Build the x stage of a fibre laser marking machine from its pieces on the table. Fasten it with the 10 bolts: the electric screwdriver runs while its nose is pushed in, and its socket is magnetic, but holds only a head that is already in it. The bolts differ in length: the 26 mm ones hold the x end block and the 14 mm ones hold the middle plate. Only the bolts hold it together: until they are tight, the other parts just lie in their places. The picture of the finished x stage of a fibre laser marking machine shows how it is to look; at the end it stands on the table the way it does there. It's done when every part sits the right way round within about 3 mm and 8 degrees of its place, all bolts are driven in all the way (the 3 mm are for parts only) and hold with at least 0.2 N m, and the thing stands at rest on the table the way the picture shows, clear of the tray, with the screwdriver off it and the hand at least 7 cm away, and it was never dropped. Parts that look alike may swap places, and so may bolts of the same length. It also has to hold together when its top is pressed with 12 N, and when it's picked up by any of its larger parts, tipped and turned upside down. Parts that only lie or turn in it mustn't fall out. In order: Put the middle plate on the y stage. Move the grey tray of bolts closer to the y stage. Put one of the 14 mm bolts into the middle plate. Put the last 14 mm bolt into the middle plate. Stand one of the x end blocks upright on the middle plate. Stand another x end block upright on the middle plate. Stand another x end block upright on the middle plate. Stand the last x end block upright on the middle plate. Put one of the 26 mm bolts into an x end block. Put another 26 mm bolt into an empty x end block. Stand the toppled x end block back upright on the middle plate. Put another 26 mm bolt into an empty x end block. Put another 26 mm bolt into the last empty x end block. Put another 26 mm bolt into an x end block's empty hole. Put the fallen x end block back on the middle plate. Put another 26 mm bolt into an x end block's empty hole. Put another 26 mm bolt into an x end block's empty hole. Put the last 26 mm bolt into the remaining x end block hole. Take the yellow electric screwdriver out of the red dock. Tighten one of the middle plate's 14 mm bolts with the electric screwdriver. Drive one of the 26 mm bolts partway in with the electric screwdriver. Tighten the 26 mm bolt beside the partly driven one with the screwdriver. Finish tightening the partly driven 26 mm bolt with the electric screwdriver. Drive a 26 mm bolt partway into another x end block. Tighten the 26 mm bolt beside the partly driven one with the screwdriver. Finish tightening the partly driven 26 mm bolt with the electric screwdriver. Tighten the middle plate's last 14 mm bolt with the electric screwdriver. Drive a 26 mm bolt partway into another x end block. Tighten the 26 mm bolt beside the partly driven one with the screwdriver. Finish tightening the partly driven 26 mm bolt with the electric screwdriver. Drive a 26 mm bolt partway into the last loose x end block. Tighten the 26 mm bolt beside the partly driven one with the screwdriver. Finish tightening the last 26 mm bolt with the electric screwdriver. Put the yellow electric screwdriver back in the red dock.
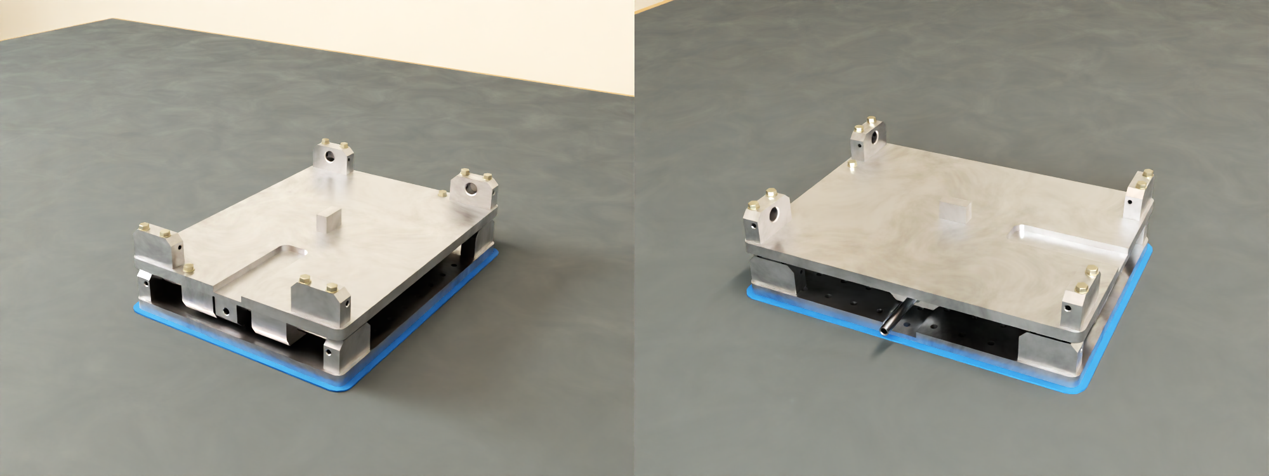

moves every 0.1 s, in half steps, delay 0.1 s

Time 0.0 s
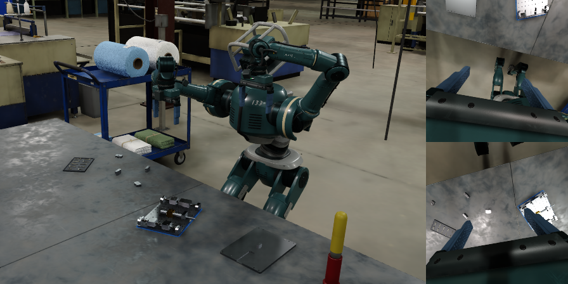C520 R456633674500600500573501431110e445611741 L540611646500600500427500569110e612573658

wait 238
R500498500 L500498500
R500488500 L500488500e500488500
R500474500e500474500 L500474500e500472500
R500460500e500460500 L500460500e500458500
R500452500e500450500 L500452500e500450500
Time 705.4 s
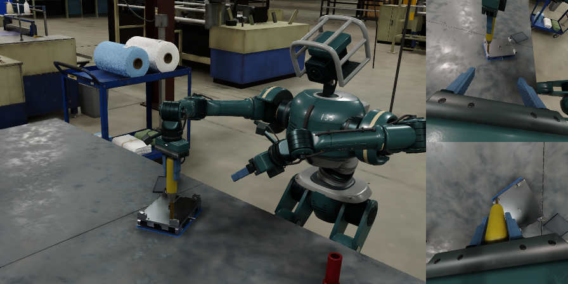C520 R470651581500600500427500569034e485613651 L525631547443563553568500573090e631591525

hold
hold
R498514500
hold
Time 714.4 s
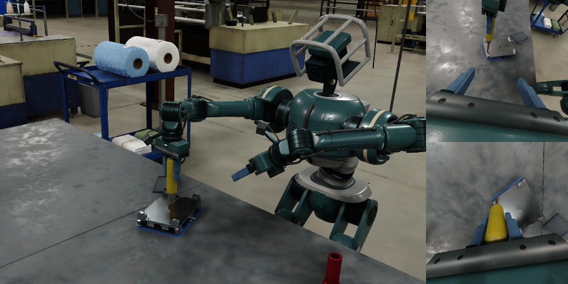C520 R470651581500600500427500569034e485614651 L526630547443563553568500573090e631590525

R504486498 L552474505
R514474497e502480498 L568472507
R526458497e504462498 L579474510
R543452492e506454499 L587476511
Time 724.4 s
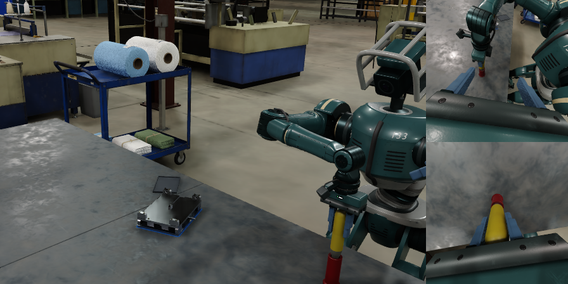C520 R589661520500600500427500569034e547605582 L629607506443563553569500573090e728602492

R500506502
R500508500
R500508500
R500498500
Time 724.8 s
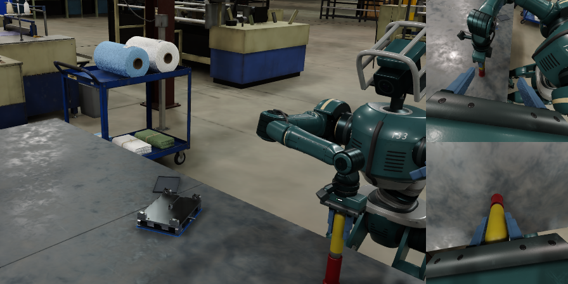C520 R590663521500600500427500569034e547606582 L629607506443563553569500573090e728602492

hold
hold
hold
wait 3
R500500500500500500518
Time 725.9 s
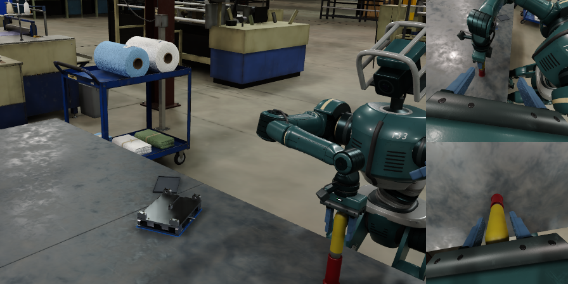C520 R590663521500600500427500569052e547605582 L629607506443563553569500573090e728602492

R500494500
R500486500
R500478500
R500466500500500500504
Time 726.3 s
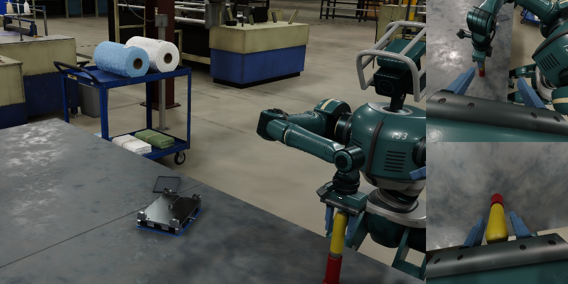C520 R589661521500600500427500569052e547605582 L629607506443563553569500573090e728602492

R500452502
R500442502500500500508
R498434502
R498434500500500500506
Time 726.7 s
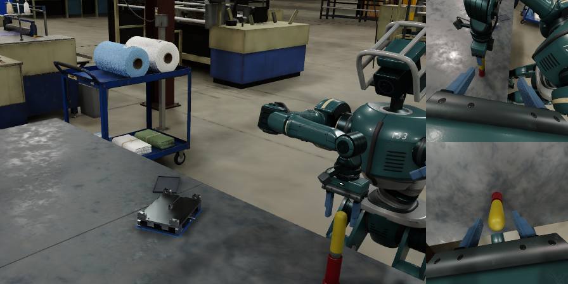C520 R589650521500600500427500569063e548600583 L629607506443563553569500573090e728602492

R500440500
R500452500
R502468500
R500482498
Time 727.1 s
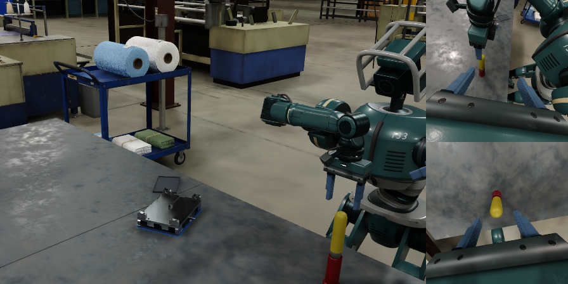C520 R589638521500600499427501569069e550594584 L629607506443563553569500573090e728602492

R500494500
R500500500500500500504
R500500500
R500500500500500500497
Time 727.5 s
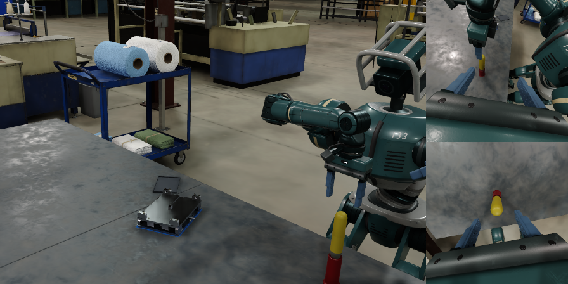C520 R589637521500600500427500568073e550593583 L629607506443563553569500573090e728602492

hold
hold
hold
hold
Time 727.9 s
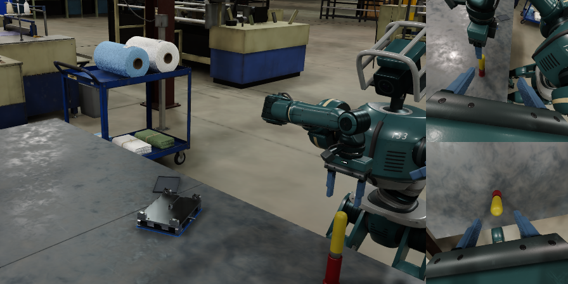C520 R589636521500600500427500568070e550593583 L629607506443563553569500573090e728602492

hold
hold
hold
hold
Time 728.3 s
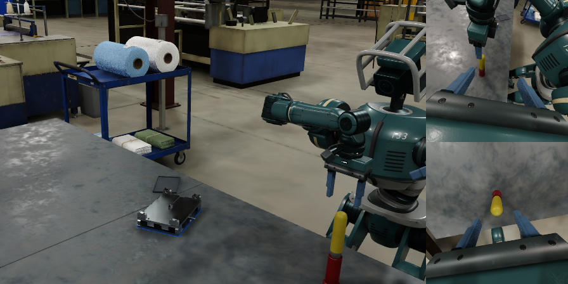C520 R589637521500600500427500568070e550593583 L629607506443563553569500573090e728602492

hold
hold
hold
hold
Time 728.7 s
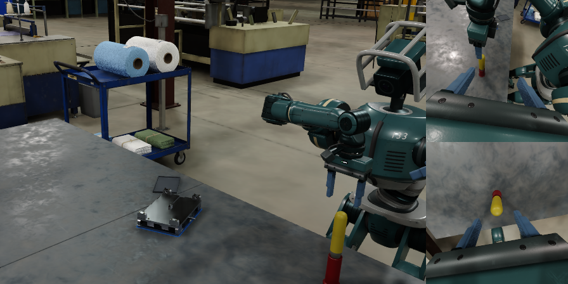C520 R589637521500600500427500568070e550593583 L629607506443563553569500573090e728602492

done
